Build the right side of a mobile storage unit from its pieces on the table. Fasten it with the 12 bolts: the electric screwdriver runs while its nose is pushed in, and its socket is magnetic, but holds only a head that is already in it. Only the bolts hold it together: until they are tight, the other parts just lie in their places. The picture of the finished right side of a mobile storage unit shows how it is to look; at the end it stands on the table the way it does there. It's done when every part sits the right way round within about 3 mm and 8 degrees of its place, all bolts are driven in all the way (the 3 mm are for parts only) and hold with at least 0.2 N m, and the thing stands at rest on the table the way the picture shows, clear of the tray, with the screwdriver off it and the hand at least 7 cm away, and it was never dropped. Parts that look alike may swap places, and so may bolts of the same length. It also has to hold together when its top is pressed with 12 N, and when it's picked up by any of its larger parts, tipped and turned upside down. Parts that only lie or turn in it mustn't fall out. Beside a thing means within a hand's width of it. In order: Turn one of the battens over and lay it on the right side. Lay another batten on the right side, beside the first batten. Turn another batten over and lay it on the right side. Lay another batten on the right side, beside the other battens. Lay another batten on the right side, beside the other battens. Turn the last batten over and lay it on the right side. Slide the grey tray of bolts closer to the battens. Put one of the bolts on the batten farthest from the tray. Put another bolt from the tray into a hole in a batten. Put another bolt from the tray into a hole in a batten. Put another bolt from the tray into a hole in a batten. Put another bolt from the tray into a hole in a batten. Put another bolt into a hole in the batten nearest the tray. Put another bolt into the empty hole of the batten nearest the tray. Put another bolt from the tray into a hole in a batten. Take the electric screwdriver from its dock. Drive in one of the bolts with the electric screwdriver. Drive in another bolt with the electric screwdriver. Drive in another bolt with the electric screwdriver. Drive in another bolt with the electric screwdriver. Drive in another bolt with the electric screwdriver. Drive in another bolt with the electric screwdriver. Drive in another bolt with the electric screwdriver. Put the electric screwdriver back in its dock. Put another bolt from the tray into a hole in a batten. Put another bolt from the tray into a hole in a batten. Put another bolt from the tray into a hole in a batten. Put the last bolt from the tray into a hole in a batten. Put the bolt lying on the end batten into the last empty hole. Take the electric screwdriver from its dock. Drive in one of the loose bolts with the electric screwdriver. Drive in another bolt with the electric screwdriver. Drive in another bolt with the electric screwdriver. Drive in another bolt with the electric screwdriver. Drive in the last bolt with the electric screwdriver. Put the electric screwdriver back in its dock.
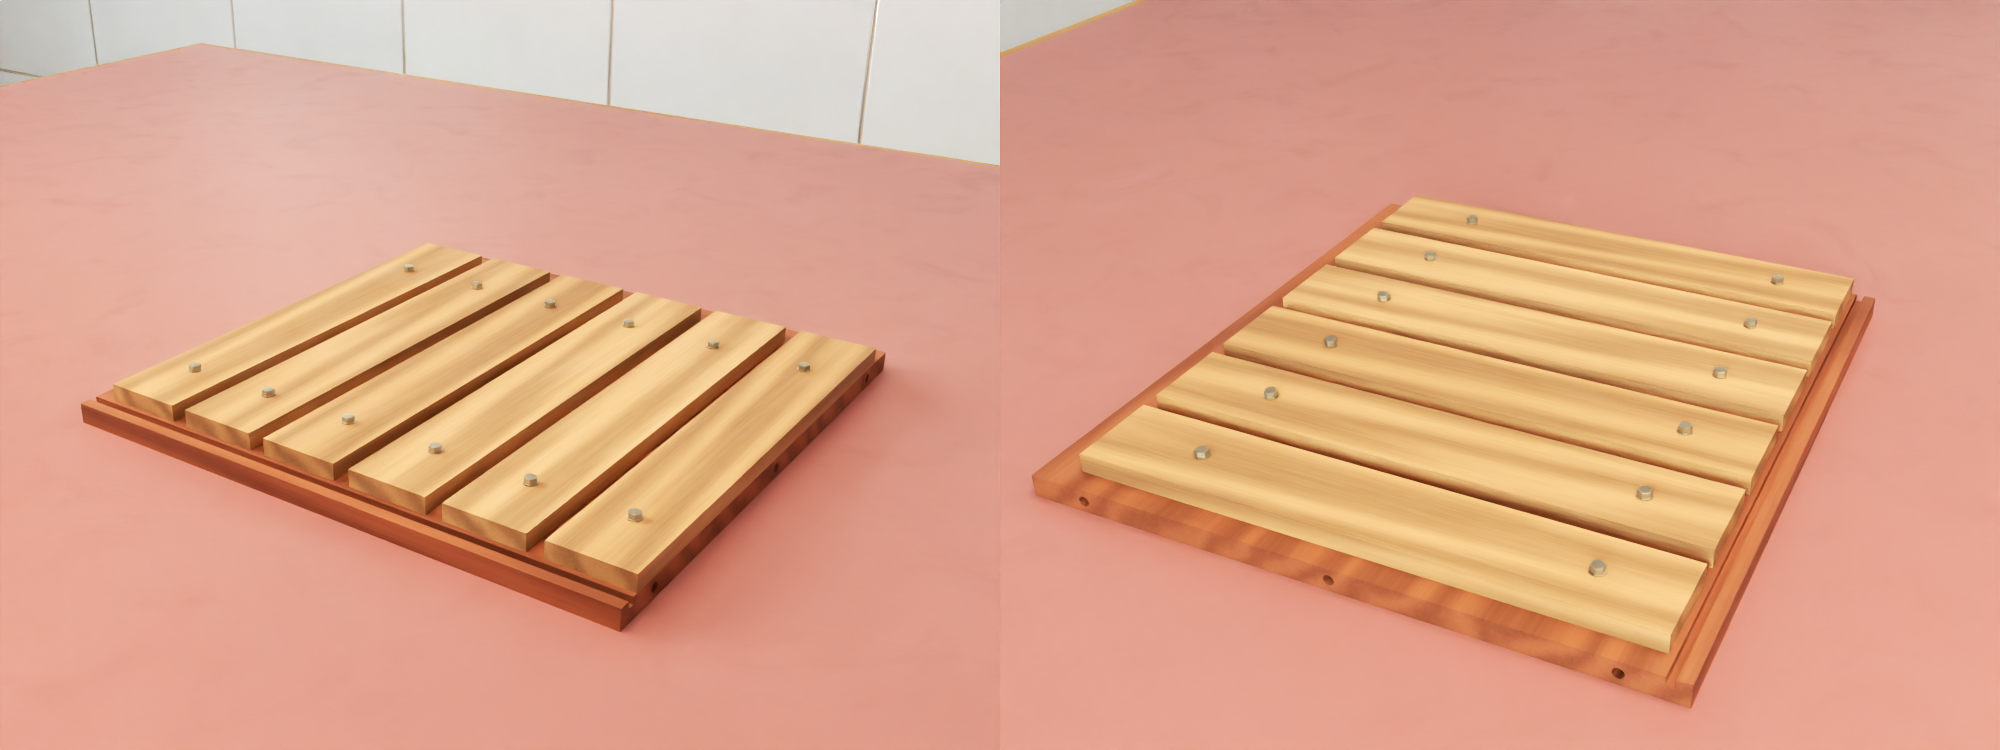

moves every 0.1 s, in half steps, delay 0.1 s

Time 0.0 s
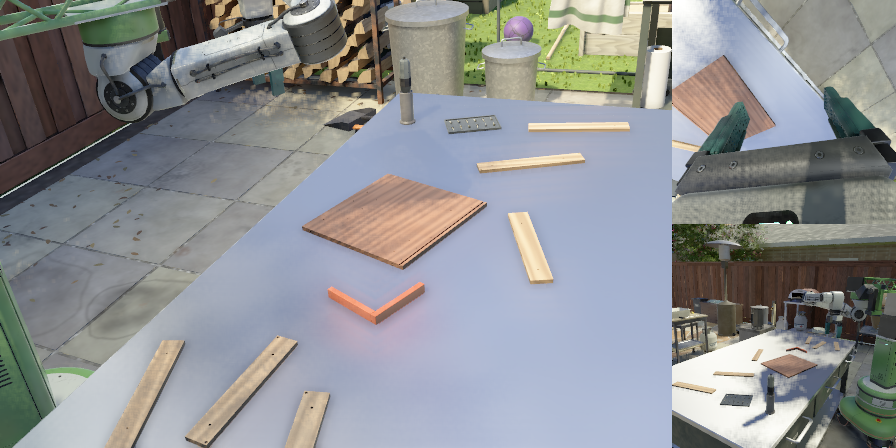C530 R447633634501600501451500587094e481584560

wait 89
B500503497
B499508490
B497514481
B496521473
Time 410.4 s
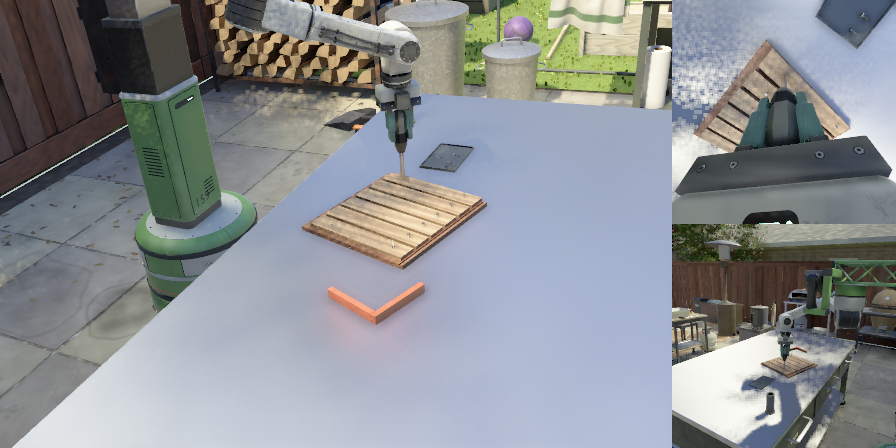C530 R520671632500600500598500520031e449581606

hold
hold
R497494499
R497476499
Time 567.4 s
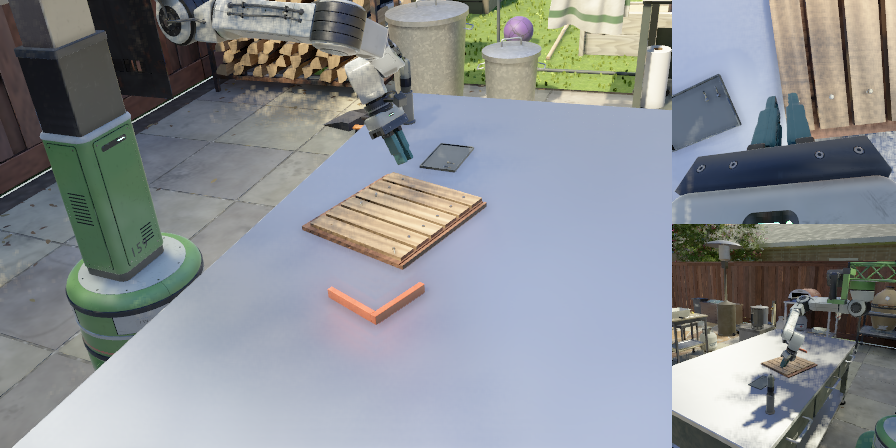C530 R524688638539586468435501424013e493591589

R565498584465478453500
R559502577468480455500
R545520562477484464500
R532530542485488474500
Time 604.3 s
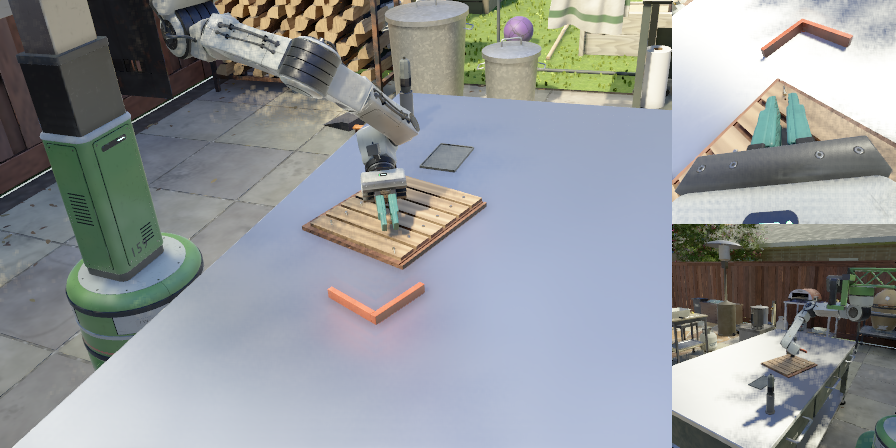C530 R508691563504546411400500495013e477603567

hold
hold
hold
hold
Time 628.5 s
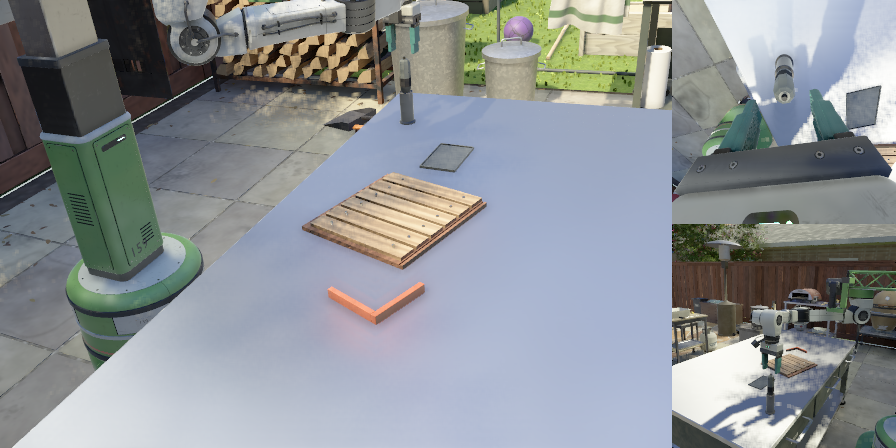C530 R533650736500600500583500444062e500600660

hold
hold
hold
hold
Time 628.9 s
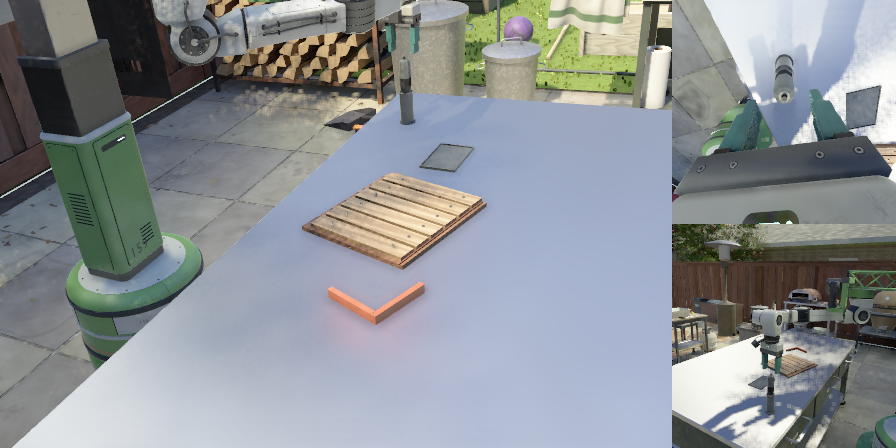C530 R533650736500600500583500444062e500600660

hold
hold
hold
hold
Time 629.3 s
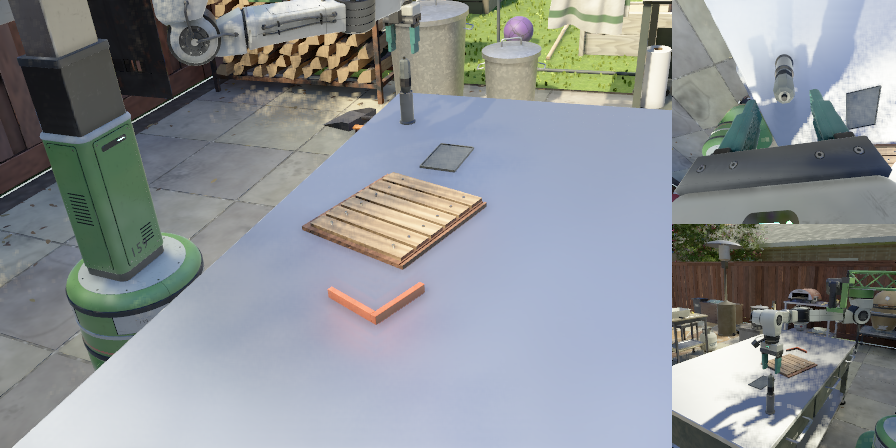C530 R533650736500600500583500444062e500600660

hold
hold
hold
hold
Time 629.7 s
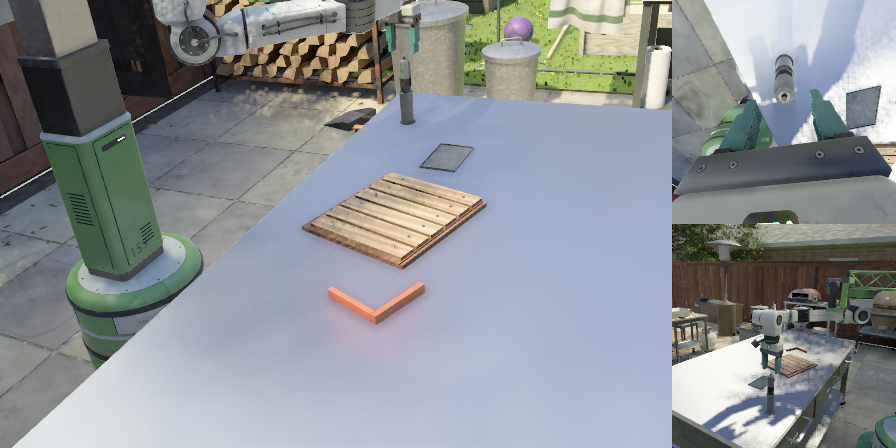C530 R533650736500600500583500444062e500600660

hold
hold
hold
hold
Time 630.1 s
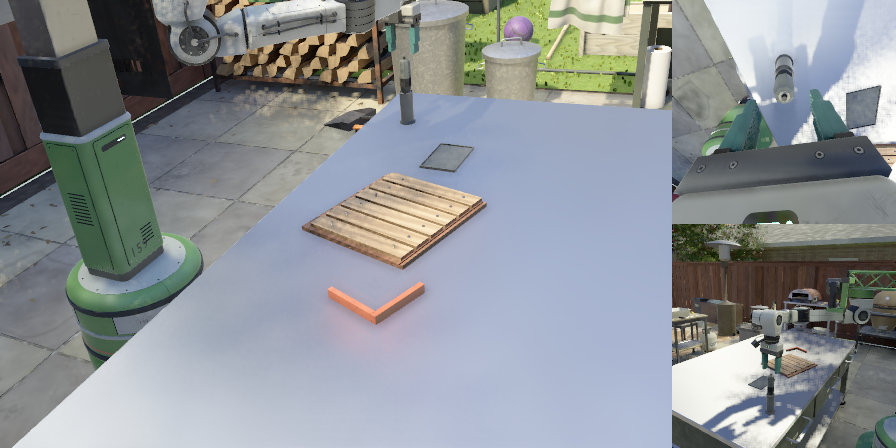C530 R533650736500600500583500444062e500600660

R500506500
R500516500
R500534500
R500552500
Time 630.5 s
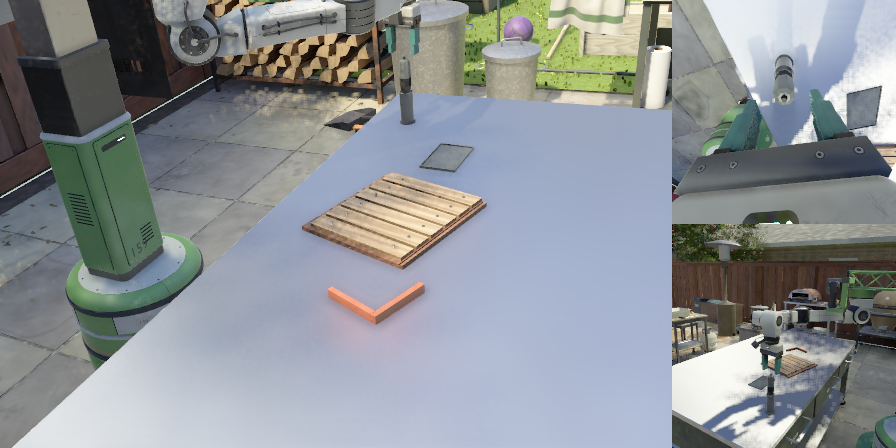C530 R533652736500600500583500444062e500601660

R500564500
R502566499
R502560499
R500550500
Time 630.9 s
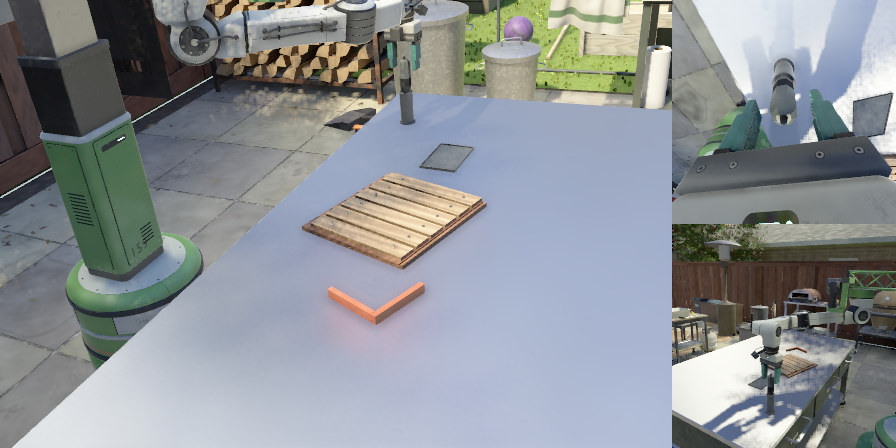C530 R533664736499600500583500444062e500607660

R498538501
R498526501
R498516501
hold
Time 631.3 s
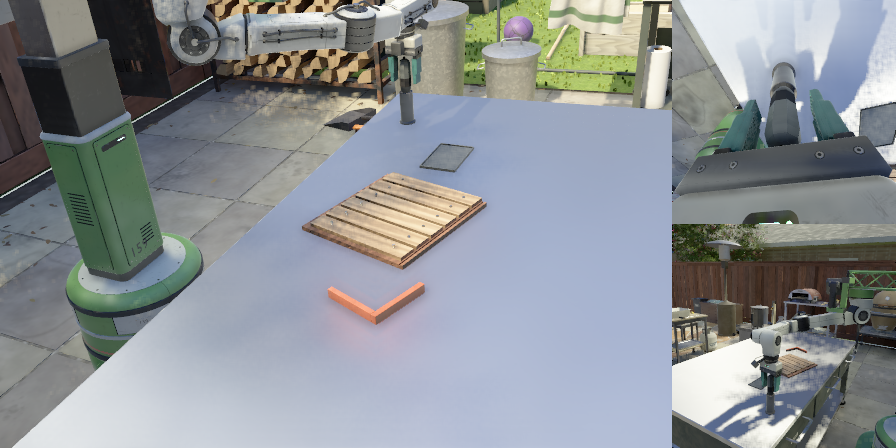C530 R533673736500600500583500444062e499612660

hold
R500498500500500500460
R500498500500500500460
R499498498500500500460
hold
R500500500
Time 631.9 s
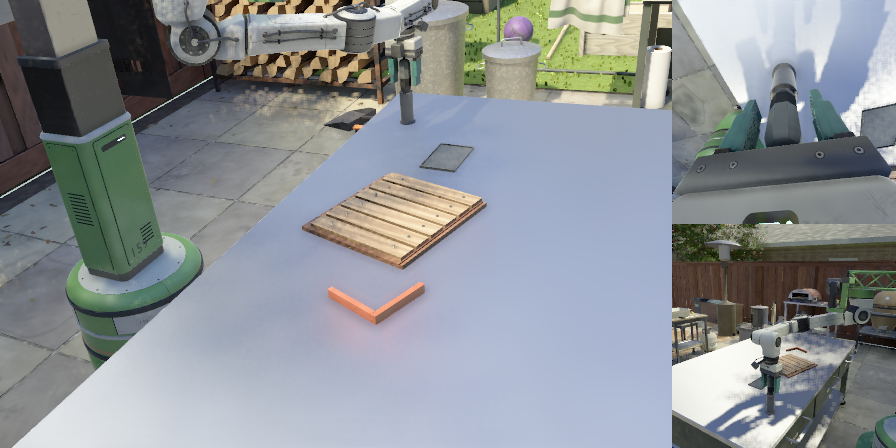C530 R533674736500600500583500444059e499612660

R500500500500500500460
R500500500500500500460
R500500500500500500464
hold
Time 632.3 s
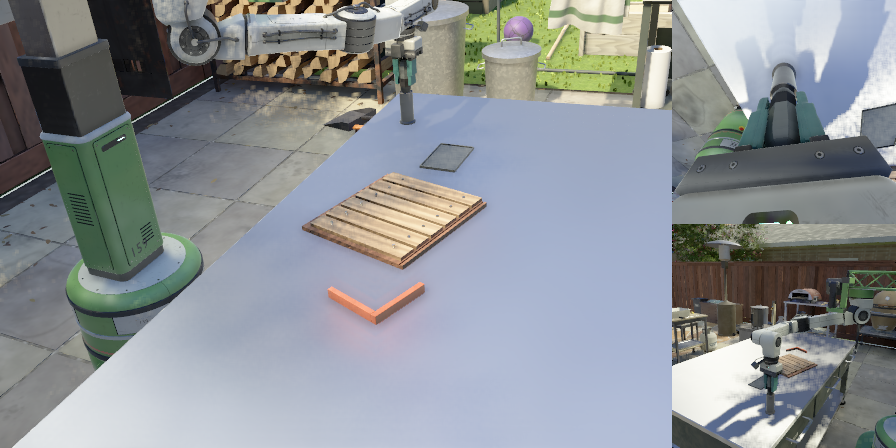C530 R533674736499600500583500444031e499612660

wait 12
R500498500
R502486499
R502466499
R500438500
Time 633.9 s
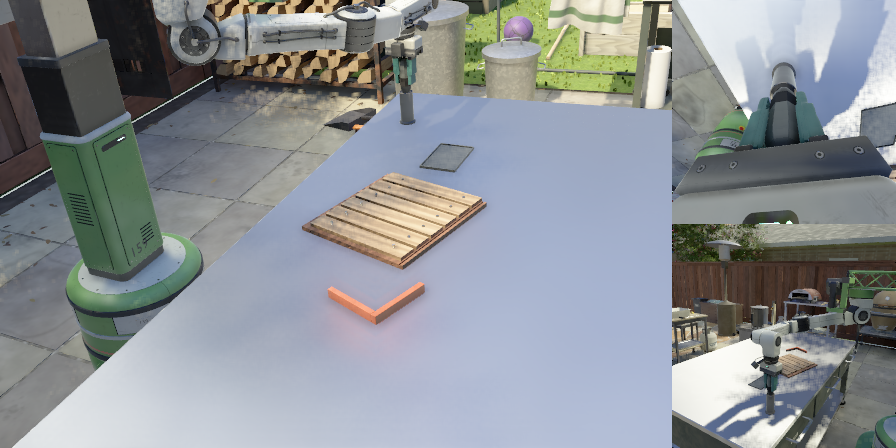C530 R533672736500600500583500444031e499612660

R496420502
R498418501
R500428500e502472504
R501446497
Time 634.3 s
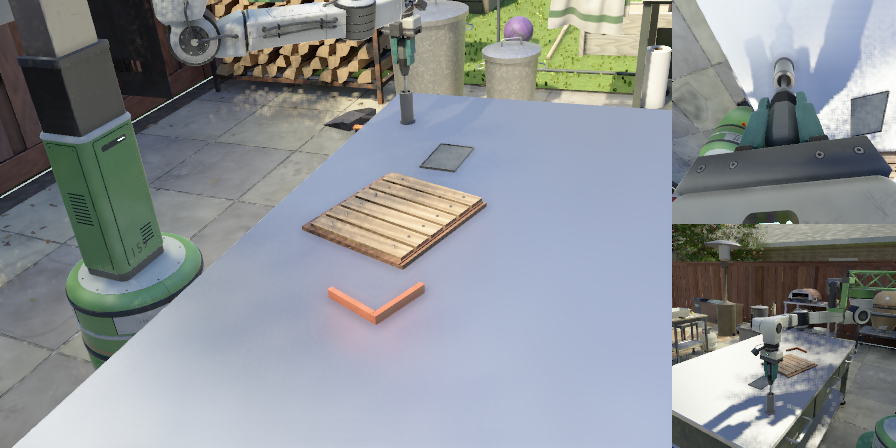C530 R533657736500600500583500444031e500604660

R499460494500502500500e501494497
R495470473500506500500
R492482448500510500500e516496443
R491490420500512500500
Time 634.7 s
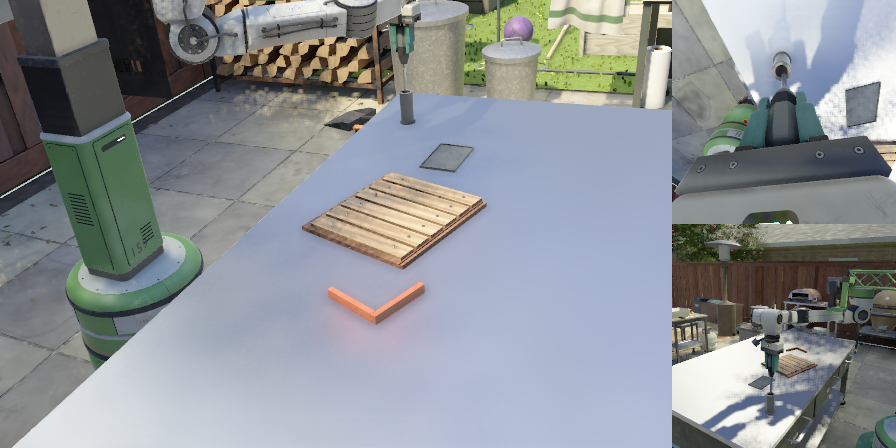C530 R532650732500600500581500442031e501602658

R487490403498516501500
R486492393498518501500
R485494391500518500500
R484496389501518502500e498500386
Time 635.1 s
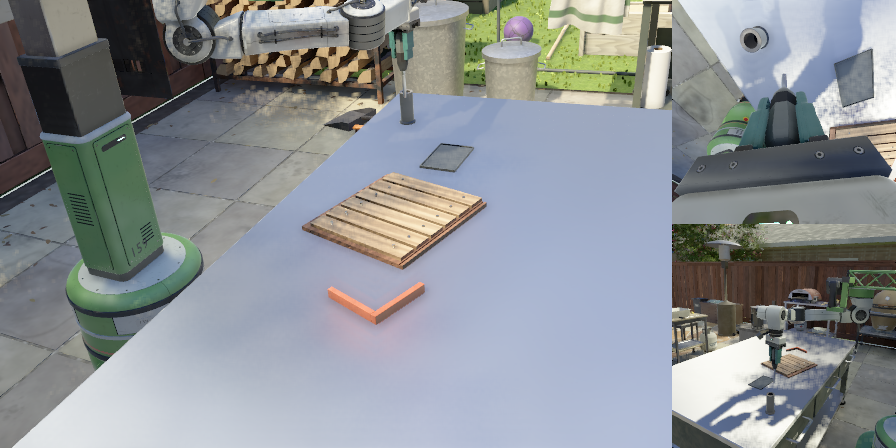C530 R530648712500600500574499433031e504603638

R485496391499518503500e492480387
R485498391498518501500
R485498391498518501500
R484498389499518503500
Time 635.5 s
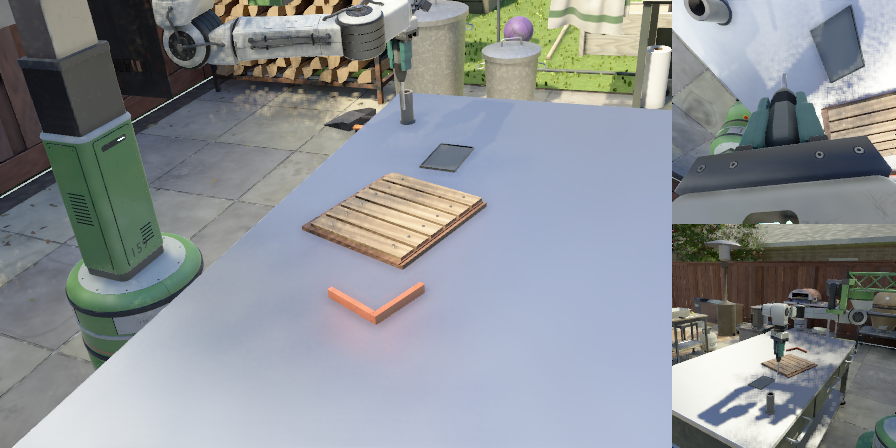C530 R527648689500600500565500424031e502602614

R484498389501520502500
R484498389500518500500
R485498391500518500500e452476401
R485498391498518501500
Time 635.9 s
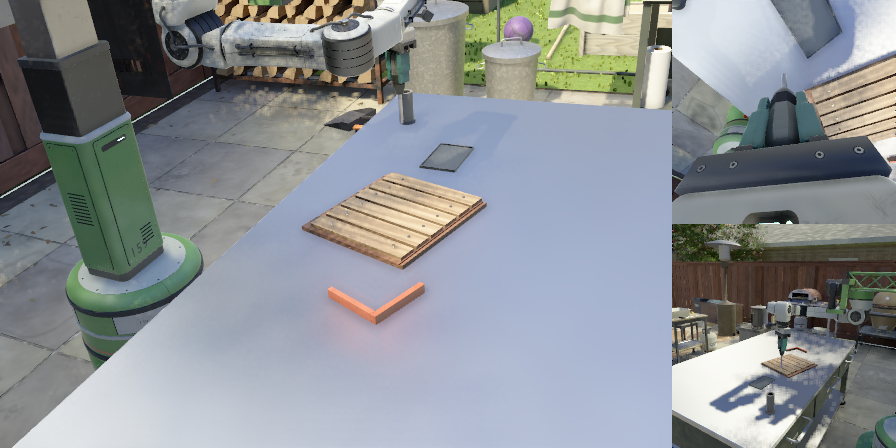C530 R523648666500600500554500416031e495603592

R486496388498518501500
R487500390499518503500
R487496390501518502500
R486498393500518500500
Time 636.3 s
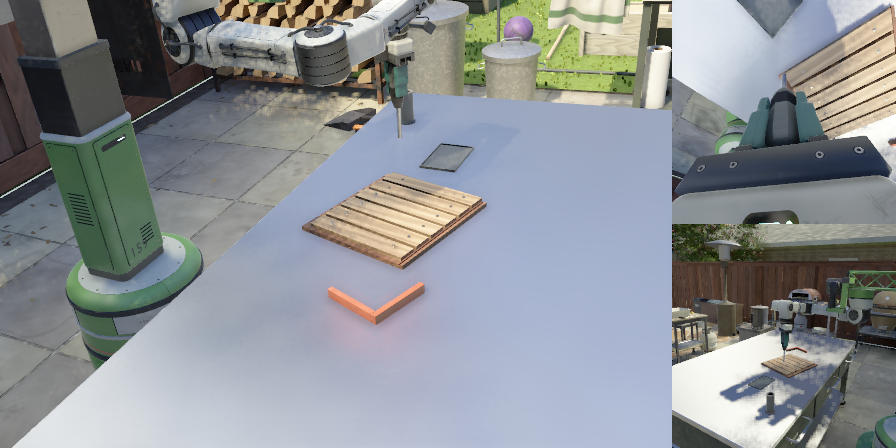C530 R521648643499600500543500410031e483600573

R486498393500518500500
R486498393500518500500
R487498390500518500500
R487498390498518501500
